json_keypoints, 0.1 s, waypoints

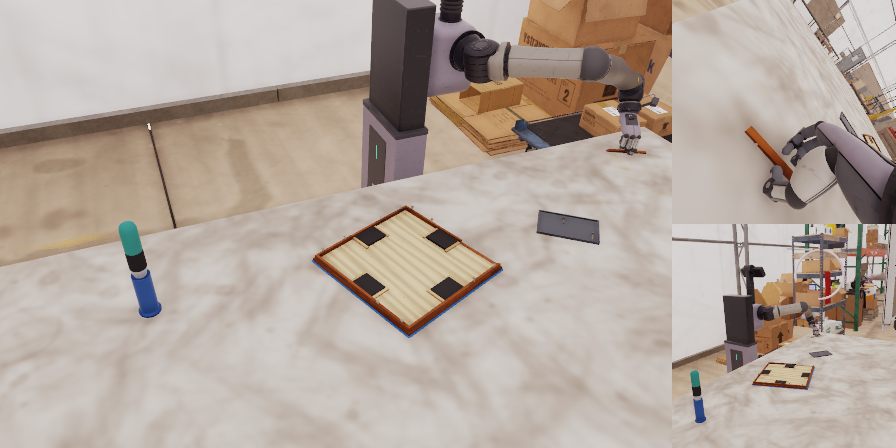R 497 -359 2, -1 1 -100, -46 -89 -1, 10, tips 15 23 90, 14 56 92, 5 36 62, -9 34 54. Base. Camera -856 -1490 914, 27 74 -61, 94 -35 0
{"arm": {"points": [498.0, -360.0, 121.6, 504.2, -345.4, 1.7, 490.3, -372.3, 1.6], "thumb": [14.7, 23.2, 90.4], "index": [14.4, 55.7, 91.5], "middle": [5.4, 36.3, 61.5], "ring": [-8.8, 33.7, 54.5]}, "base": [0.0, 0.0, 0.000]}

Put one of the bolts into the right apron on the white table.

{"arm": {"points": [497.6, -360.3, 123.6, 503.7, -345.8, 3.7, 490.2, -372.7, 3.5], "thumb": [14.8, 22.8, 90.4], "index": [14.2, 55.8, 91.4], "middle": [5.4, 36.5, 61.4], "ring": [-8.8, 33.6, 55.1]}, "base": [0.2, 0.0, 0.000]}
